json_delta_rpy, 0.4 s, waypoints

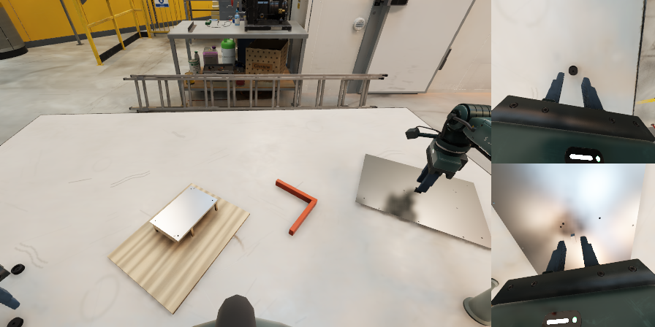R 550 -522 44, 0 0 -100, 87 -50 0, 29. L 255 422 55, 0 0 -100, -87 49 0, 34. Base. Camera 114 -3 507, 76 -3 -65, -3 -100 0

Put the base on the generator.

{"right": {"position": {"x": -0.2, "y": 0.9, "z": -22.6}}, "base": {"forward": 0.0, "left": 0.1, "turn_left": 0.0}}
